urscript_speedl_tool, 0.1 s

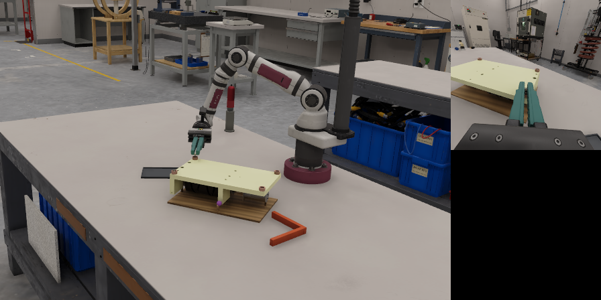R -80 578 1682, -8 17 -98, -100 2 9, 5. Camera 699, 1 32 95, 100 -4 0

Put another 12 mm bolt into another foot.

speedl(in_tool([0.000, 0.000, 0.000, 0.00, 0.00, 0.00]), a=5)
rq_move(253)
